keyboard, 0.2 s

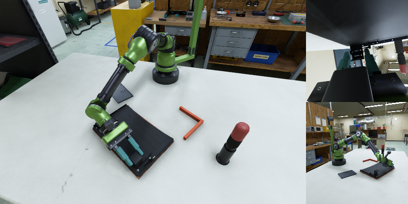R -77 491 240, 64 51 -58, 68 -1 73, 38. Camera 542, -2 69 73, 100 2 0

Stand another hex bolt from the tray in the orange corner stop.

> a2 r7 w2 z8
